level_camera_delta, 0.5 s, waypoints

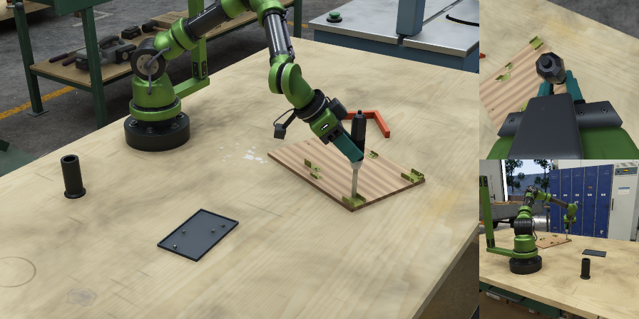R 222 619 1156, 65 76 3, 5 0 -100, 28. Camera 1503, -1 48 88, 100 2 0

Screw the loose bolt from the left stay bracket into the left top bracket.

R500500500500500500472
